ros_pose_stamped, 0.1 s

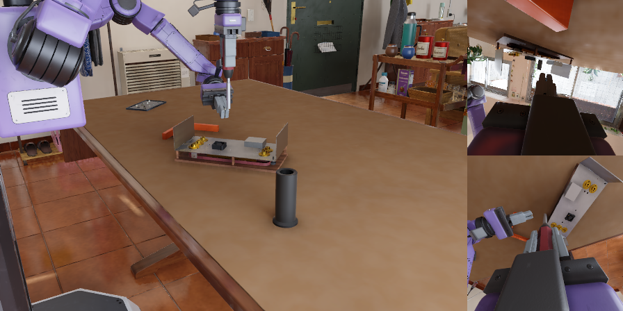R 530 -59 999, -1 1 -100, -22 -98 0, 28. L 545 0 842, -22 -90 -38, 97 -23 -1, 2. Base. Camera -7 -1072 1155, 45 82 -35, 88 -48 -2
right_pose: {position: {x: 0.5304, y: -0.0588, z: 0.9986}, orientation: {x: -0.994, y: 0.109, z: 0.005, w: 0.002}}
right_gripper: {position: 0.0283}
left_pose: {position: {x: 0.5446, y: 0.0001, z: 0.8422}, orientation: {x: 0.649, y: 0.516, z: -0.440, w: 0.345}}
left_gripper: {position: 0.0017}
base: {forward: 0.0000, left: 0.0000, turn_left: 0.000}

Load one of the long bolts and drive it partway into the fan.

right_pose: {position: {x: 0.5301, y: -0.0584, z: 0.9996}, orientation: {x: -0.994, y: 0.109, z: 0.005, w: 0.002}}
right_gripper: {position: 0.0000}
left_pose: {position: {x: 0.5390, y: -0.0215, z: 0.8438}, orientation: {x: 0.641, y: 0.513, z: -0.446, w: 0.357}}
left_gripper: {position: 0.0000}
